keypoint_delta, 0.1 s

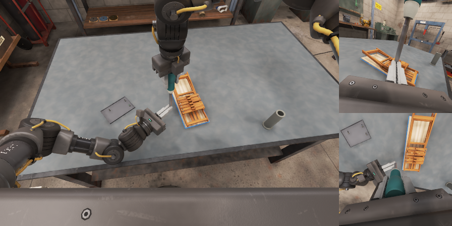R 5 421 391, -1 100 1, 83 0 56, 35. L -2 579 386, 70 3 71, 71 0 -71, 2. Base. Head 0 58. Camera 683, 0 85 53, 100 0 0

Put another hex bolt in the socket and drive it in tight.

R500501500529500519472501480 L500501500497500503504500497 B500500500
